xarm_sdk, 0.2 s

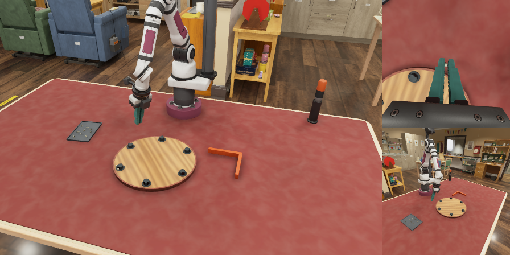R 265 -116 78, -16 -23 -96, -85 52 2, 6. Camera 1225 368 724, -81 -22 -54, -27 96 1
arm.set_servo_cartesian([264.6, -115.6, 77.9, 179.1, -16.0, -121.1])
arm.set_gripper_position(64)

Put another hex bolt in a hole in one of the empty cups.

arm.set_servo_cartesian([264.6, -74.9, 77.3, 176.7, -5.8, -123.6])
arm.set_gripper_position(1)
